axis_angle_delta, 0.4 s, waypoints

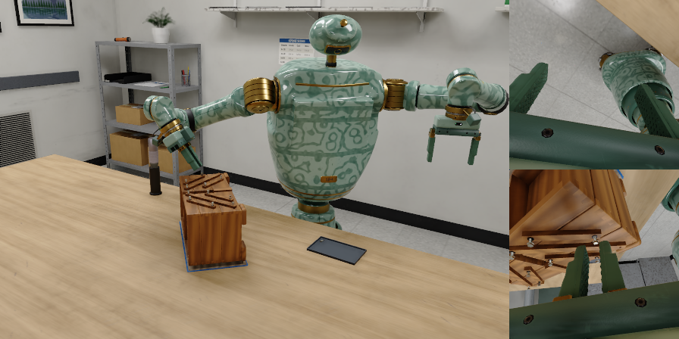R 224 -462 204, 24 53 -82, -92 40 -1, 14. L 454 249 273, -1 0 -100, -34 -94 0, 100. Base. Camera 1535 -492 626, -94 15 -32, 16 99 2

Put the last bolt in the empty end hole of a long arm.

right position: 3.5 4.0 0.9; rotation: -0.08 -0.39 0.92 26.4; gripper: 1.3
left position: 0.0 0.0 0.0
base: 0.0 0.0 0.0
